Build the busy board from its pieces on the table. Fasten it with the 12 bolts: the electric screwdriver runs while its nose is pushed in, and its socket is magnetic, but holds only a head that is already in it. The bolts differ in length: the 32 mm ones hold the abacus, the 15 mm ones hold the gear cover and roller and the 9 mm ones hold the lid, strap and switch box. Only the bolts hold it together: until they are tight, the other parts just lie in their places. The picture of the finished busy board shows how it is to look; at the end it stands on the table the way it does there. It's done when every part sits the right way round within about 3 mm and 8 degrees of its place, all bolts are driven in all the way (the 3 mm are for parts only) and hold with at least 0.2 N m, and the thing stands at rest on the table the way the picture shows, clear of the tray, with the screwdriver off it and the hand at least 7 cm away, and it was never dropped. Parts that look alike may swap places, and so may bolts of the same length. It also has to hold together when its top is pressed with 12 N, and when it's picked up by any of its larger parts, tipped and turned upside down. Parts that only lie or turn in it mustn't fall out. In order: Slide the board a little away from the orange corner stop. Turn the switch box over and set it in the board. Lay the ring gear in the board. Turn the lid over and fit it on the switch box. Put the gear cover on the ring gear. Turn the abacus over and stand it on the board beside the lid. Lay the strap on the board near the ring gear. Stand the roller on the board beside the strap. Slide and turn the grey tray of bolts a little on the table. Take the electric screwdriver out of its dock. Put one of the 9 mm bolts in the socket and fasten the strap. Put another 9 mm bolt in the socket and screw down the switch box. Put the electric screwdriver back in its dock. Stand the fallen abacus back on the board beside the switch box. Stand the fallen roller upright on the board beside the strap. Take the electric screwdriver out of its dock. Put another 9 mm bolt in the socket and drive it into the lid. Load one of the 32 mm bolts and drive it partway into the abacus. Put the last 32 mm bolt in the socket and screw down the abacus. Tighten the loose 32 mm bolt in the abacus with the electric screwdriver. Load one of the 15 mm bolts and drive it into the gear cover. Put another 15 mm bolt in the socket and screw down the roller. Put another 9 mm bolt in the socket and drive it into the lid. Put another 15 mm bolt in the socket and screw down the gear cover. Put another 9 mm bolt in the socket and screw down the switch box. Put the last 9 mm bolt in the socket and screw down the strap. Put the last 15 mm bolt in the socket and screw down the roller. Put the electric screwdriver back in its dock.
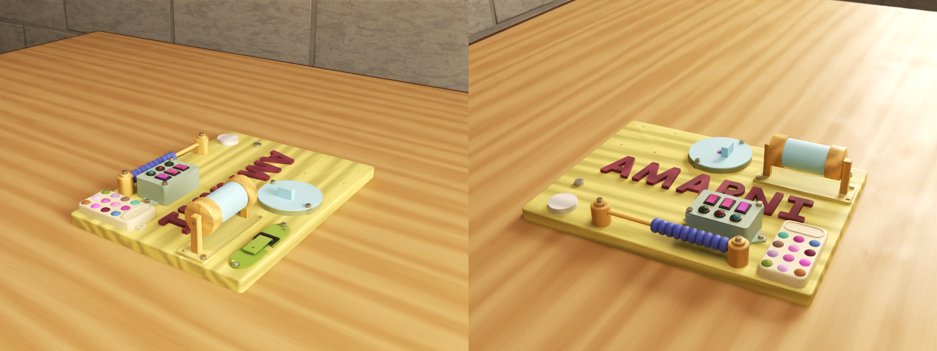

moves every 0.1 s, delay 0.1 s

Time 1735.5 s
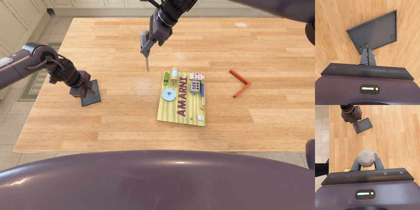C562 R490598364441581499500501600034e584535310 L424654348511597519513479597002e382565272 E500562

L537496507524527500500
L537496507524526501500
L538495507525525503500
L537494507527524505500
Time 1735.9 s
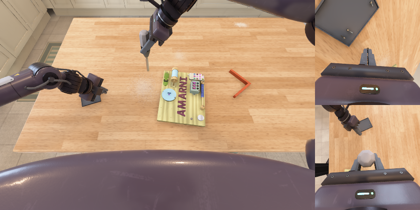C562 R490598364441581499500501600034e584535310 L440652352525586544549449571002e379565266 E500562

L537494506528523506500e502507500
L535494507529521508500
L535494507529519509500
L535495506530517511500
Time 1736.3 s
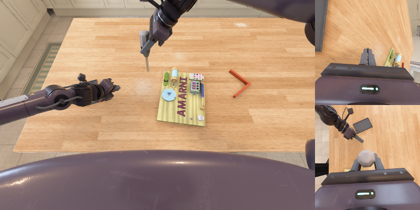C562 R490598364441581499500501600034e584535310 L456650356537567565572436525002e379569265 E500562

L536494506531516512500
L536493505531514513500
L536493504532511513500
L535493504532509514500e527532520
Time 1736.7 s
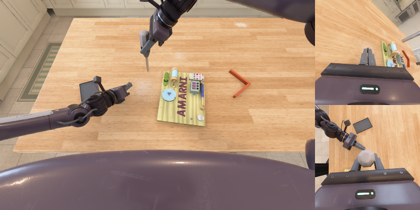C562 R490598364441581499500501600034e584535310 L471647359545541579583449479002e385579269 E500562

L534493504531507515500
L531492505530505514500
L527493503525503512500
L520495501518501509500
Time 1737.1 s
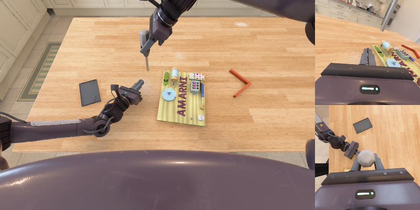C562 R490598364441581499500501600034e584535310 L485643362549512586587484453002e397591277 E500562

L512496500511500505500
L505498499505500502500
hold
L501499499
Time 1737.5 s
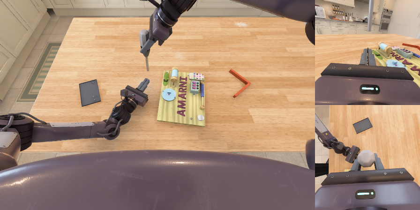C562 R490598364441581499500501600034e584535310 L491642362549500587587501451002e403597279 E500562

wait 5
L500499499500500500509
L501499500
L502499501
L503499503
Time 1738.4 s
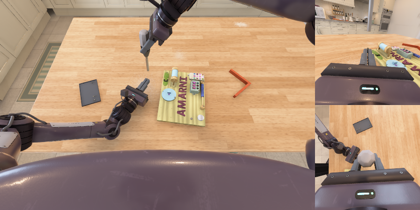C562 R490598364441581499500501600034e584535310 L492642362549500587587501451002e404597279 E500562

L503499503
L503499504501500500509
L503498504
L503498502500501500509
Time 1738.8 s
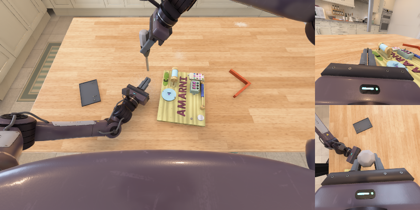C562 R490598364441581499500501600034e584535310 L493642364549500587587501451002e405597280 E500562

L502498501
hold
hold
hold
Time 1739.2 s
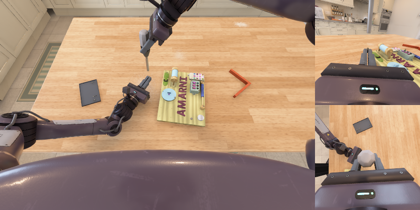C562 R490598364441581499500501600034e584535310 L493641365550500587587501450003e405597280 E500562

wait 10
R501500498
R502504499
R503507499
R502510499
R502511499
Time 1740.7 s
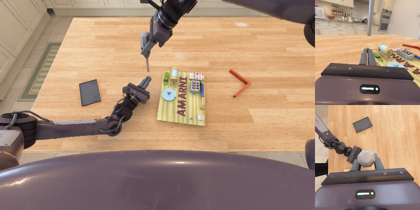C562 R490600364441581499500501600034e584536310 L493641365550500587587501450003e405597280 E500562

R501509498
R501506498
R501504498
R501502499
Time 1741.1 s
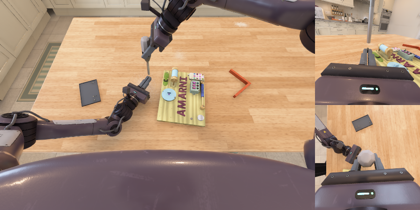C562 R490605364441581499500501600034e584539311 L493641365550500587587501450003e405597280 E500562

hold
hold
hold
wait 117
R500501497
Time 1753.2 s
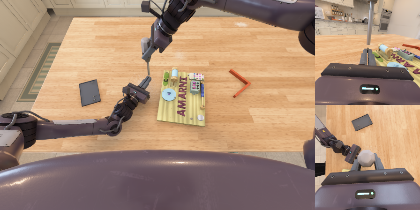C562 R490606364441581499500501600034e584539311 L493641365550500587587501450003e405597280 E500562

R500503496
R500503497
R500502498
R500502498
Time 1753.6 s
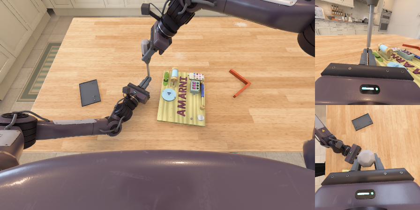C562 R490607363441581499500501600034e585540311 L493641365550500587587501450003e405597280 E500562

R500502499
R501501499
R501502498
hold
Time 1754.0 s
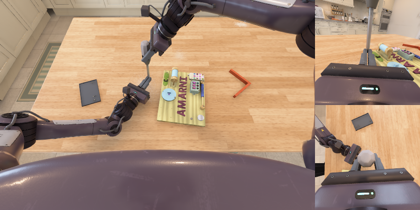C562 R490609363441581499500501600034e584541311 L493642365550500587587501450003e405597280 E500562

hold
R501498499
R502495500
hold
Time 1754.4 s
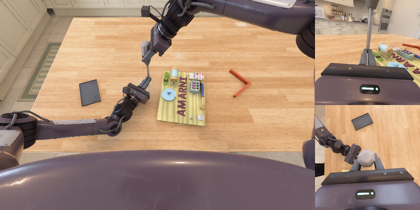C562 R490608363441581499500501600034e585541311 L493642365550500587587501450003e405597280 E500562

R501497500
R501499500
R501500500
R501503499
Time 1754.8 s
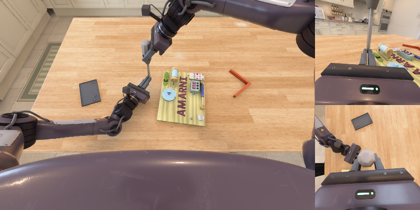C562 R491608364441581499500501600034e584540311 L493641365550500587587501450003e405597280 E500562

R501505498
R502506498
R501506498 L500497499501500500509
R501506498
